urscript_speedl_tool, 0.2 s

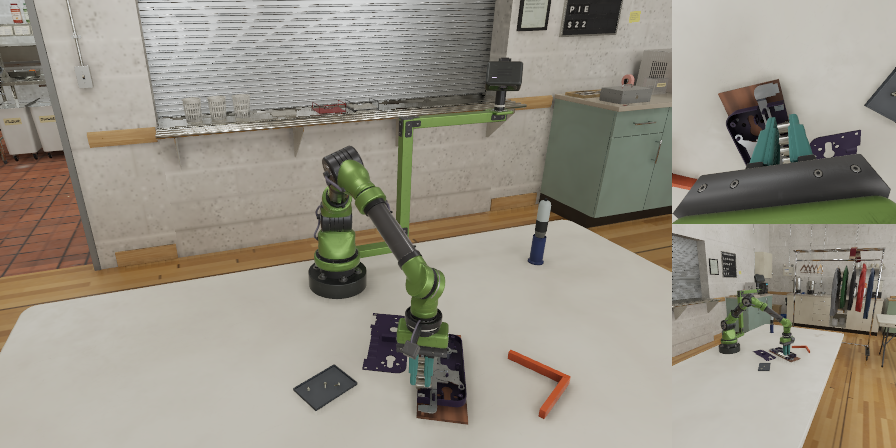R 155 670 750, 1 100 0, -97 1 23, 17. Camera 725, -1 40 91, 100 2 0

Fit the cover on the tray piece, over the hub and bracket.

speedl(in_tool([-0.096, 0.047, -0.007, 0.00, 0.01, 0.88]), a=5)
rq_move(146)
